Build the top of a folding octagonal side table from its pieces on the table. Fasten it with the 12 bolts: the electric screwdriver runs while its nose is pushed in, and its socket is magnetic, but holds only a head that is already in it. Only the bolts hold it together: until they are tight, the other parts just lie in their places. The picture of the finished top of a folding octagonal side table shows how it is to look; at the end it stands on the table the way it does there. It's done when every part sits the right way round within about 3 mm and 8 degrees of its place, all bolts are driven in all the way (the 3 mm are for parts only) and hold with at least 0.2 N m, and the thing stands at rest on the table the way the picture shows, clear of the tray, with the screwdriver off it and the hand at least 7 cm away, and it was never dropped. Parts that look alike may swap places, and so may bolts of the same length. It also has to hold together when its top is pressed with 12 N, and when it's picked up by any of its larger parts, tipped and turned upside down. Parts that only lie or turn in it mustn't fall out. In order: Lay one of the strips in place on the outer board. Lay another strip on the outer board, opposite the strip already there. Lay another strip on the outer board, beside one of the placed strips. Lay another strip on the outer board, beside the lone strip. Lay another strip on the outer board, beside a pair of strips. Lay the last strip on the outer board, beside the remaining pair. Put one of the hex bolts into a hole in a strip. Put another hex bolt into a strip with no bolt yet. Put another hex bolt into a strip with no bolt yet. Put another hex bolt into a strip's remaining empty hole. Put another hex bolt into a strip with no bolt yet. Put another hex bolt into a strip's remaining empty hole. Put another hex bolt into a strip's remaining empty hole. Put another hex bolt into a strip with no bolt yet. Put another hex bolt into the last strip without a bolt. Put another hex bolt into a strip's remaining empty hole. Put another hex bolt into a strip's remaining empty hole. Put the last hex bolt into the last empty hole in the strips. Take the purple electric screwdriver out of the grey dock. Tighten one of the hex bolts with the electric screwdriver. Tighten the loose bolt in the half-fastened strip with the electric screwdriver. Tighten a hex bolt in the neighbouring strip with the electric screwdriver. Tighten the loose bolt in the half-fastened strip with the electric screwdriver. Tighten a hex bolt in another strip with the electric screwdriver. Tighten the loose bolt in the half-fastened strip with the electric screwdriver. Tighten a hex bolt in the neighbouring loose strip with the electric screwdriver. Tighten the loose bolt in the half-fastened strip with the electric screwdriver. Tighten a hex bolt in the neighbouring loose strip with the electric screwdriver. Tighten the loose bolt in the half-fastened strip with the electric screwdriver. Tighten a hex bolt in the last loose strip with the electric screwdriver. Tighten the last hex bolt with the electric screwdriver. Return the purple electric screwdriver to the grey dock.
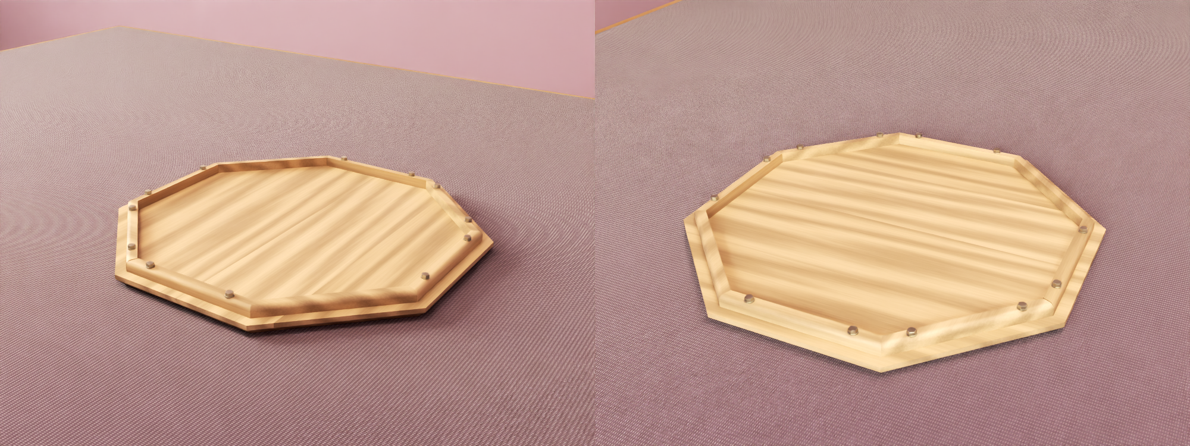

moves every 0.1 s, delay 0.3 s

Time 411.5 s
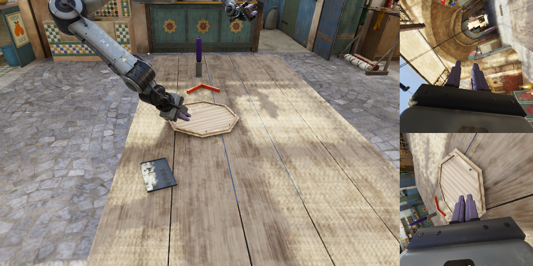C532 R491625483548570552469570435006e402528470 L568543608505479402563577487026e519504717

R502500534508505515500e508513502
R502500534506505516500
R500499535505505516500
R499498534504505516500
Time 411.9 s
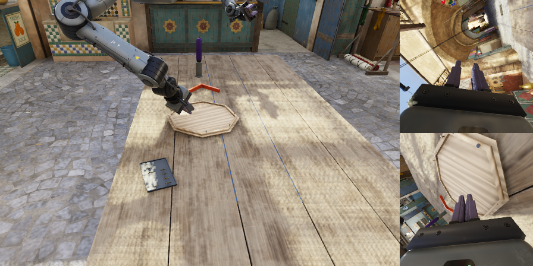C532 R493625498536573558448567448006e405532469 L568543608505479402563577487026e519504717

R498499534503505517500
R497500533502504517500
R494500532501505517500e517510497
R492500531500505517500
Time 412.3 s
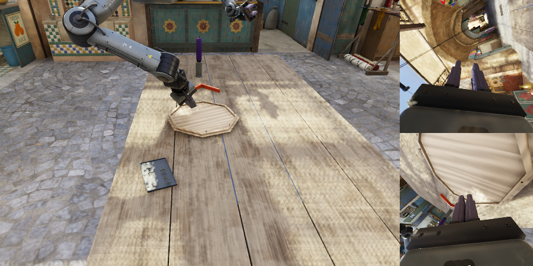C532 R493624514522576561428555457006e410538470 L568543608505479402563577487026e519504717

R492501530498505517500
R493504530496506516500e520516503
R493507528494506515500e522514500
R492511524493507515500e524514500
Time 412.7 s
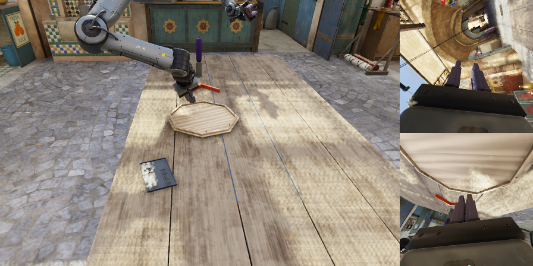C532 R490625528506580560413534464006e417543469 L568543608505479402563577487026e519504717

R492515519491508513500e522513502
R493516516490507510500
R495513512492506506500
R497509508495504503500
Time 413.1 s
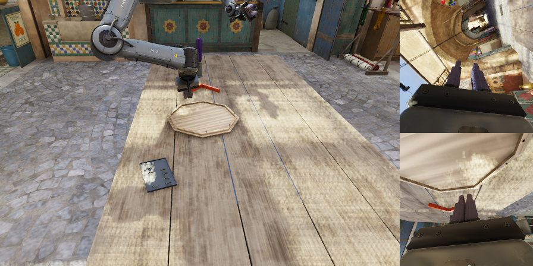C532 R486629540493585552405510471006e426550470 L568543608505479402563577487026e519504717

R498505503497502502500
R500502501
hold
hold
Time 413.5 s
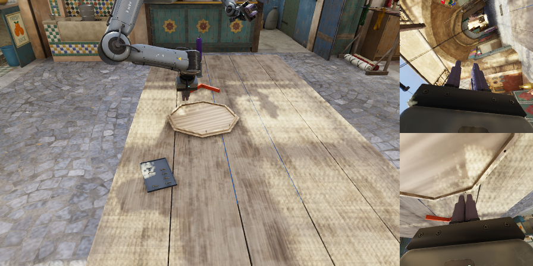C532 R484634544489589543402499478006e431555474 L568543608505479402563577487026e519504717

hold
R500500500
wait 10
R500501500
R500503499
R500504499
R501505500
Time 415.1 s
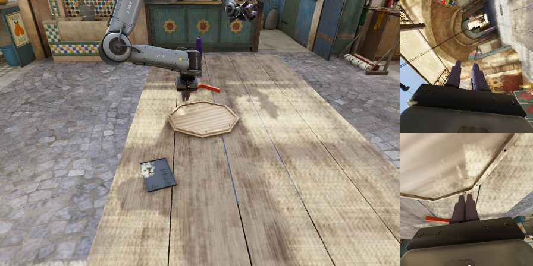C532 R484635544489590543402498479006e431556475 L568543608505479402563577487026e519504717

R501506500499501500500
R501506500
R500505500500500500500
R500505500
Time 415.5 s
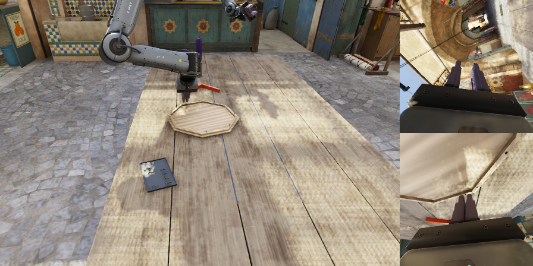C532 R484636544489590543402498479006e431556475 L568543608505479402563577487026e519504717

R500504500
R500503500
R500502500
R500501500
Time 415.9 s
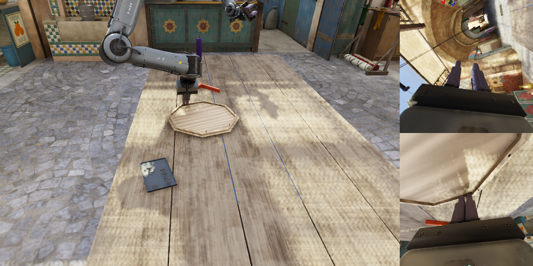C532 R484639544489590543402498479006e431557476 L568543608505479402563577487026e519504717

R500501500
hold
hold
R500501500
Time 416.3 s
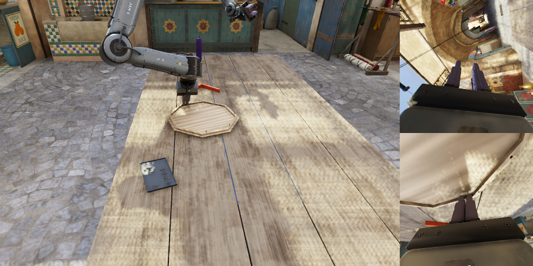C532 R484640544489590543402498479006e431557476 L568543608505479402563577487026e519504717

hold
R500501500
R501501500
R500501500
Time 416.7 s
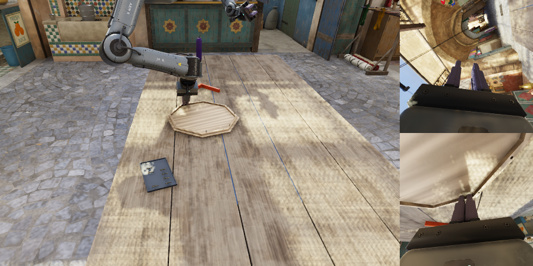C532 R484640544489590543402498479006e431557476 L568543608505479402563577487026e519504717

R500501500
hold
R500501500
hold
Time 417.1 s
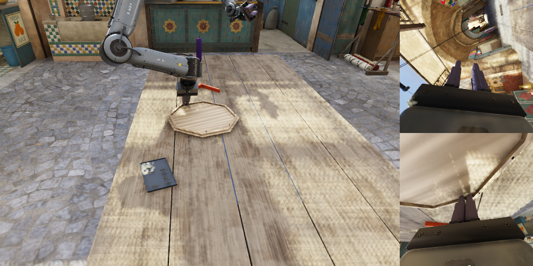C532 R484641544489590543402498479006e431557477 L568543608505479402563577487026e519504717

R500502499
R500504499
R500503500
R500502501500500500514
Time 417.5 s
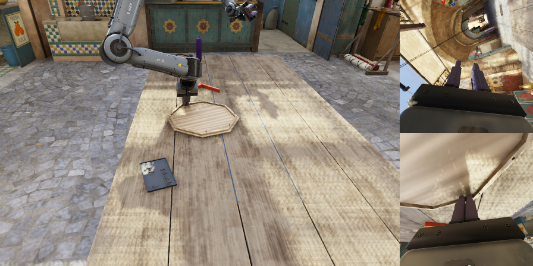C532 R485641544489590543402498479006e431557477 L568543608505479402563577487026e519504717

R500501500500500500510
hold
hold
hold
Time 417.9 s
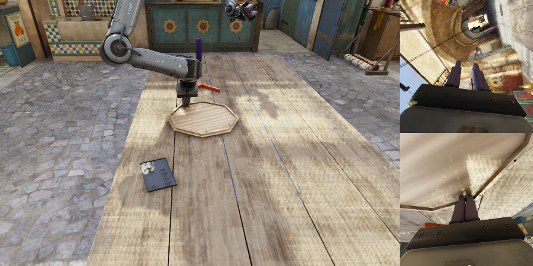C532 R484642544489590543402498479006e431557477 L568543608505479402563577487026e519504717

hold
R500500500
hold
hold
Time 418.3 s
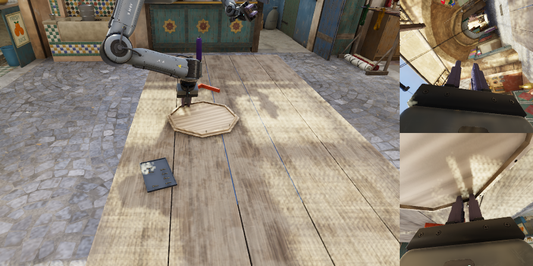C532 R485642544489590543402498479016e431557477 L568543608505479402563577487026e519504717

hold
hold
hold
hold
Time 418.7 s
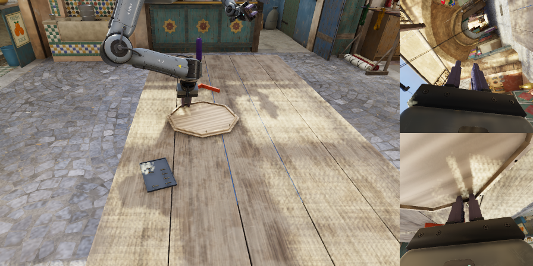C532 R485642544489590543402498479016e431557477 L568543608505479402563577487026e519504717

hold
hold
hold
R500501500
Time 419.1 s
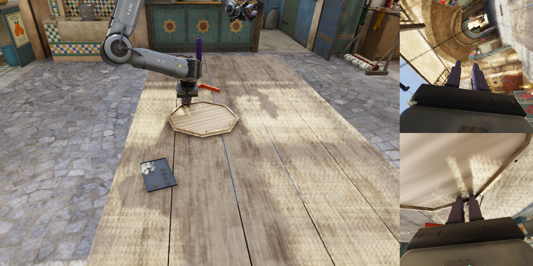C532 R485642544489590543402498479016e431557477 L568543608505479402563577487026e519504717

hold
hold
hold
R500501500
hold
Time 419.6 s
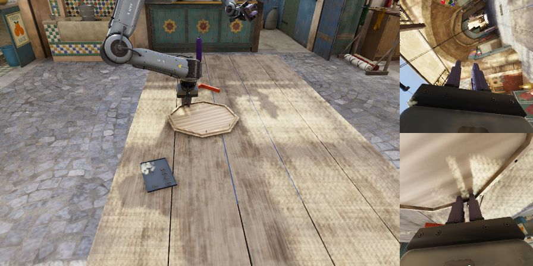C532 R485642544489590543402498479016e431557477 L568543608505479402563577487026e519504717

hold
hold
hold
hold
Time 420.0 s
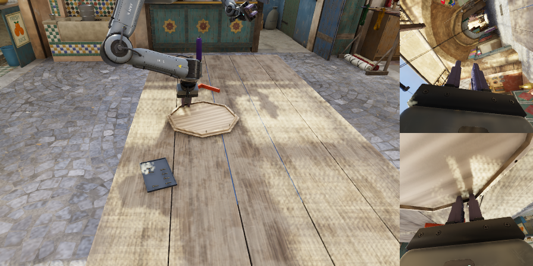C532 R485642544489590543402498479016e431557477 L568543608505479402563577487026e519504717

hold
hold
hold
hold
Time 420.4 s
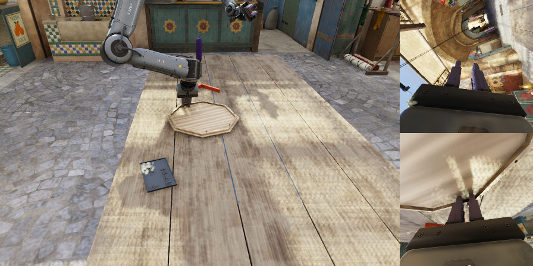C532 R485642544489590543402498479016e431557477 L568543608505479402563577487026e519504717

hold
hold
hold
hold
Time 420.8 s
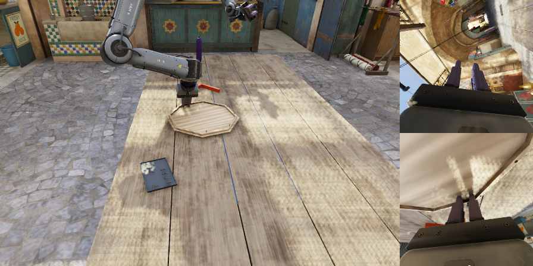C532 R485642544489590543402498479016e431557477 L568543608505479402563577487026e519504717

hold
hold
hold
hold
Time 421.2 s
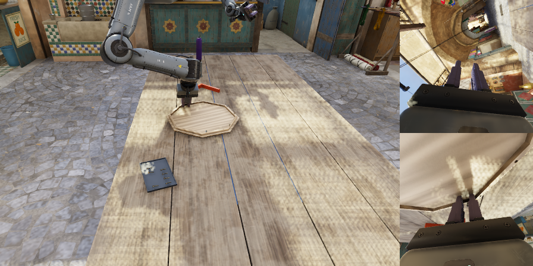C532 R485642544489590543402498479016e431557477 L568543608505479402563577487026e519504717

hold
hold
hold
hold
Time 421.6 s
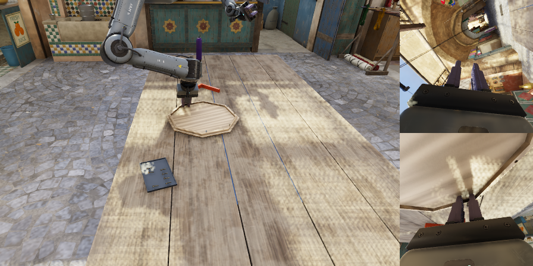C532 R485642544489590543402498479016e431557477 L568543608505479402563577487026e519504717

hold
hold
hold
hold
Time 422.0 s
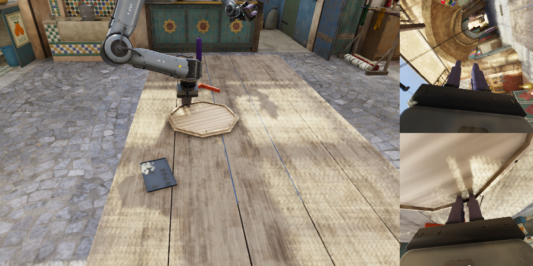C532 R485642544489590543402498479016e431557477 L568543608505479402563577487026e519504717

hold
hold
hold
hold
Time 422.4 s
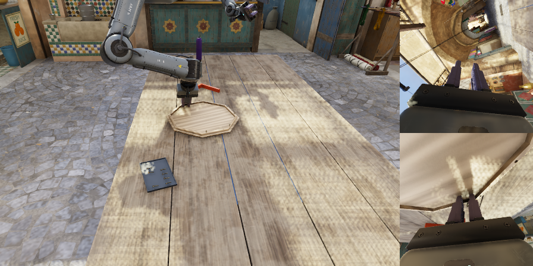C532 R485642544489590543402498479016e431557477 L568543608505479402563577487026e519504717

hold
hold
hold
hold
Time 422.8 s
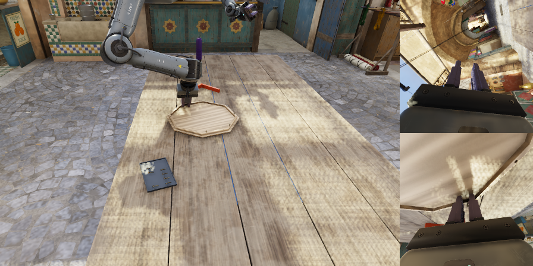C532 R485642544489590543402498479016e431557477 L568543608505479402563577487026e519504717

hold
hold
hold
hold
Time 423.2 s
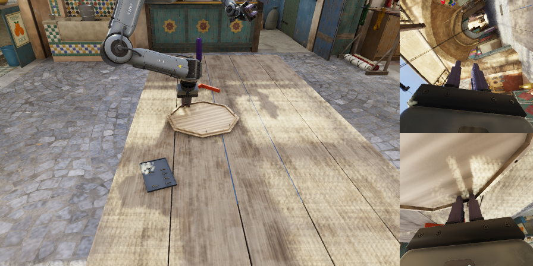C532 R485642544489590543402498479016e431557477 L568543608505479402563577487026e519504717

hold
hold
hold
hold
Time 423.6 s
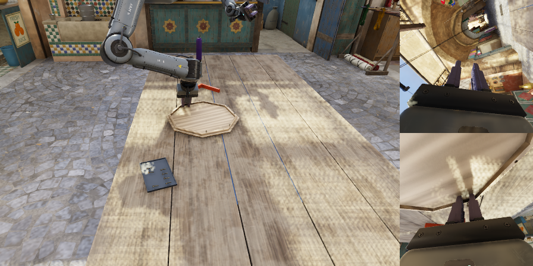C532 R485642544489590543402498479016e431557477 L568543608505479402563577487026e519504717

hold
hold
hold
R500498500
R500494500
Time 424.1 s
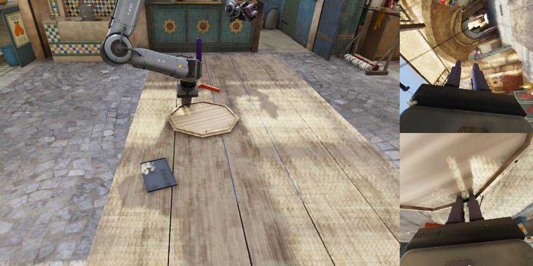C532 R485642544489590543402498479016e431557477 L568543608505479402563577487026e519504717

R503488496499501499500
R508484491498503498500
R516483481497506497500
R523483471495509496500
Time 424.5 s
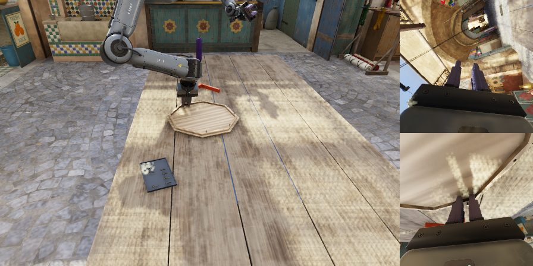C532 R485641544489590543402498479016e431557477 L568543608505479402563577487026e519504717

R529484465493510495500
R532485462493511494500
R534486461493512494500e502490489
R535488460492512494500
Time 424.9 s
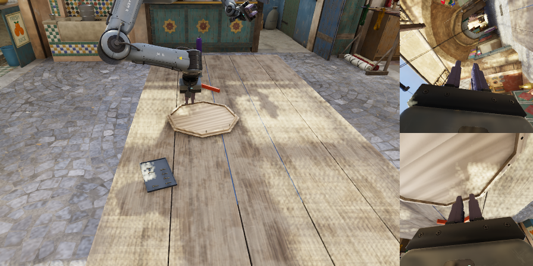C532 R492634536497592539401502488016e431553471 L568543608505479402563577487026e519504717

R535489460492512494500
R535489460492512493500
R534490460492512493500
R533491460492512494500
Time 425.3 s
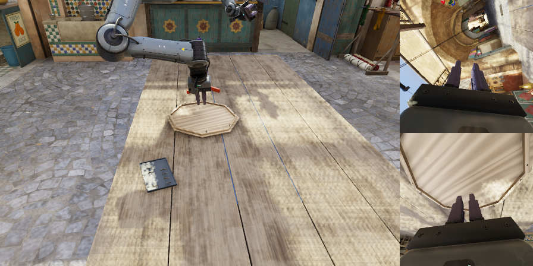C532 R507628518511596527401510505016e433548466 L568543608505479402563577487026e519504717

R534490459492512494500
R534489458492512493500e508501498
R533489457492512493500
R532490458492512494500
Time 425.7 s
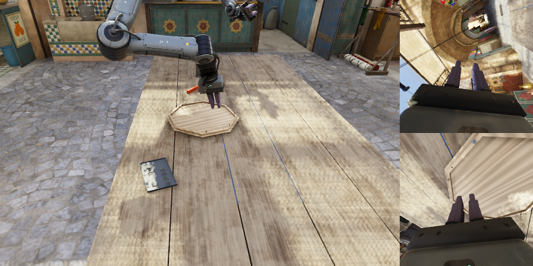C532 R522623500524596512405522522016e436546463 L568543608505479402563577487026e519504717

R533492458491512494500
R533494459491512493500
R532495461492511493500
R530495463493511494500
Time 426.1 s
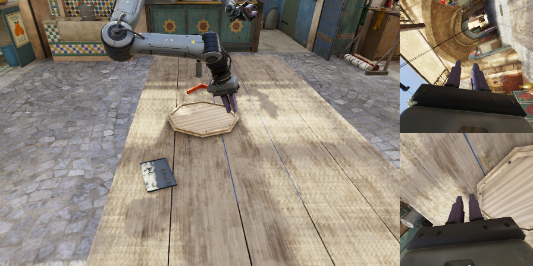C532 R537618480534594495413534535016e440546461 L568543608505479402563577487026e519504718

R522496472495508496500
R514499483496505497500
R507501492
R503500497499501499500
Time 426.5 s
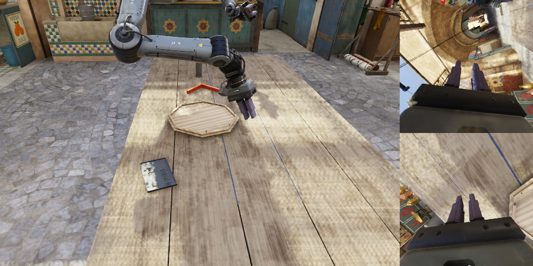C532 R552616462541589477424546545016e446548461 L568543608505479402563577487026e519504717

hold
hold
hold
hold
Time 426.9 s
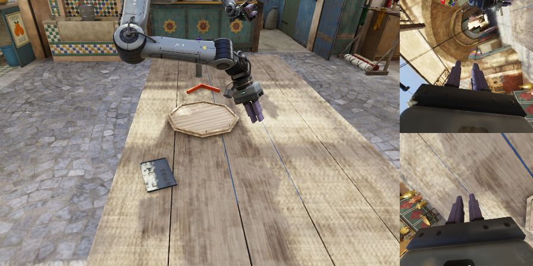C532 R556615457542586472427550547016e449548461 L568543608505479402563577487026e519504717

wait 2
B497499500
B486497500
B471494499
B458491499
B450489499
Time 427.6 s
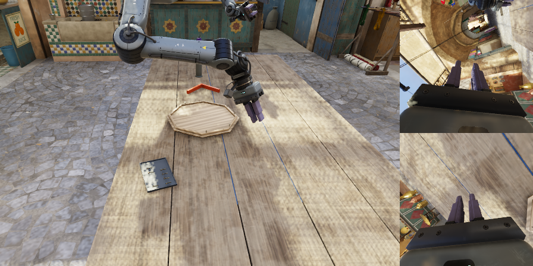C532 R556615457542586472428551547016e448548461 L568543608505479402563577487026e519504717

B448488499
B451489499
B460491499
B473494500
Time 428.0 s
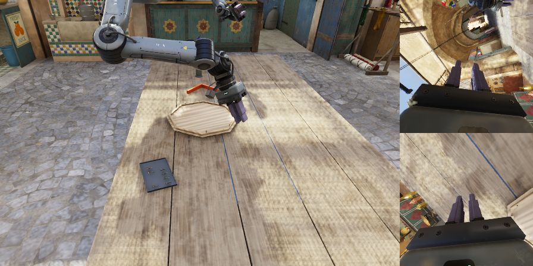C532 R538615456542586472428550547016e431548460 L550543607505479402563577487026e502504716

B489497500
R504499500
hold
hold
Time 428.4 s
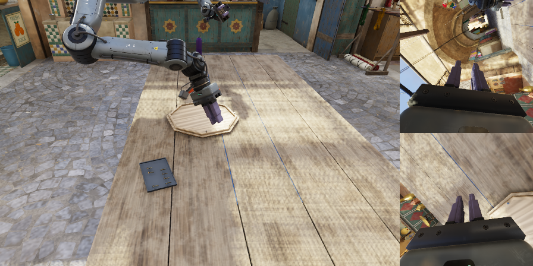C532 R518616454542586472428550547016e412548459 L531544606505479402563577487026e483504715

hold
hold
hold
hold
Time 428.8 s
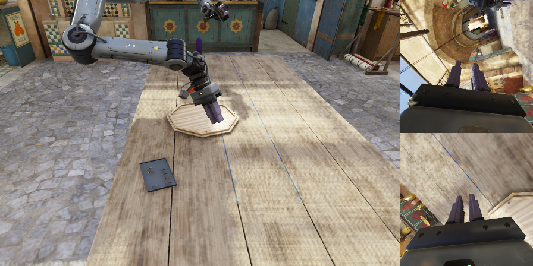C532 R519615454542586472428550547016e412548459 L532543605505479402563577487026e484504715

hold
hold
hold
hold
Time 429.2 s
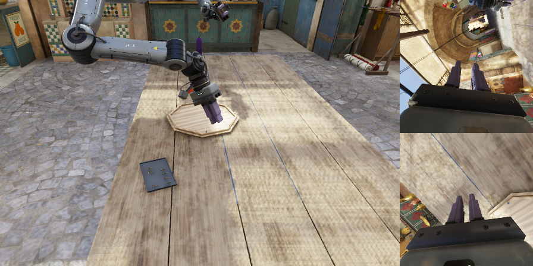C532 R519615454542586472428550547016e411548459 L532543605505479402563577487026e483504715

R500499500 L500499500
Re501506500 Le497503502
Re501512499 Le495507504
Re502515499 Le494509505
Re503516499 Le493509505
Re504517500 Le493510505
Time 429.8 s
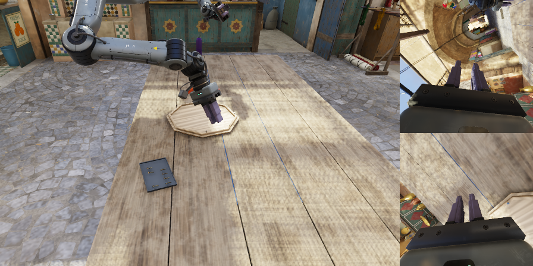C532 R519615454542586472428550547016e411549459 L532543605505479402563577487026e483505715

Re505517500 Le493511505
R500500500e505515499 L500500500e494510504
Re504512500 L500500500
hold
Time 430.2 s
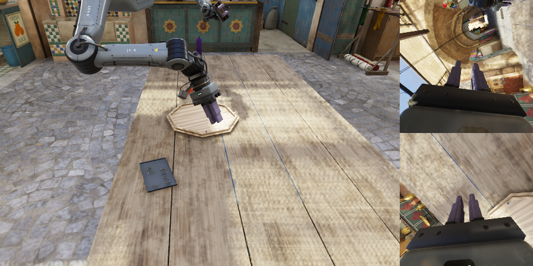C532 R519615454542586472428551547016e412556459 L532543605505479402563577487026e480509717

hold
hold
hold
R500501500
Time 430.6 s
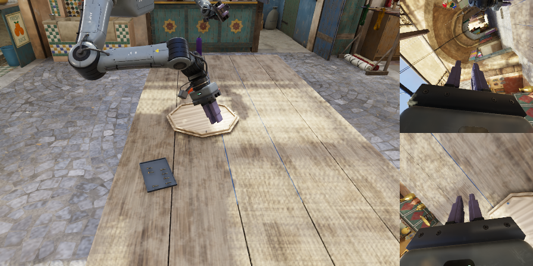C532 R519615454542586472428551547016e414561458 L532543605505479402563577487026e478513719

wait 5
R500500500500500500494
R500500501501498500500
R500500502502496501500
R499500502503492502504
R499499503505488502500
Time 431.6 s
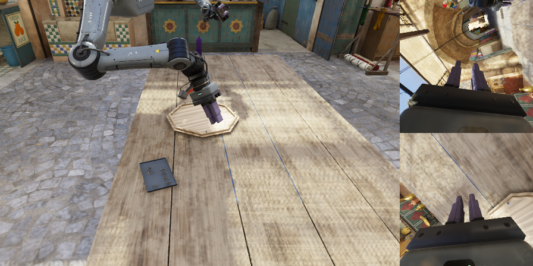C532 R519615454542586472428550547016e414561459 L532543605505479402563577487026e478512719

R497500502506486502500e497495493
R496501500505484500500
R495503497503483498500
R494503493501483496500
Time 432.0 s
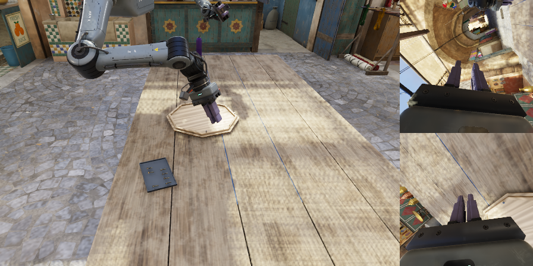C532 R519615456543588481421547540010e414559457 L532543605505479402563577487026e478512719

R493504489499483495500
R492505486498484493500
R490506484496484492500
R489507481494485492500
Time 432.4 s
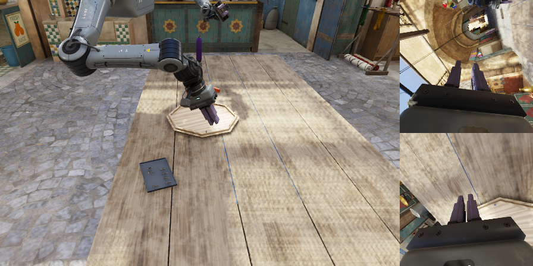C532 R516616455547588497414547521010e408555454 L532543605505479402563577487026e478513719

R490506480493486492500
R490506480492487492500
R488506480491487492500
R487507480490487492500
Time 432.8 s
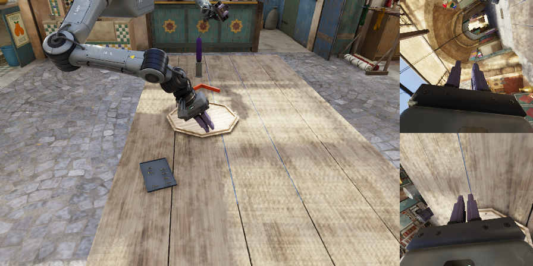C532 R512619448556582505418557497010e399551454 L532543605505479402563577487026e478513719

R487506480489487493500
R487505481489487493500
R486505482490488493500
R484506482489488493500
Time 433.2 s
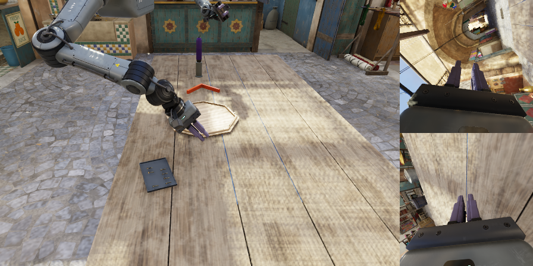C532 R507622439565576507428564473010e392549454 L532543605505479402563577487026e478513719

R484505483489488493500
R485504485489488494500
R485504485488488494500
R485504486488488494500
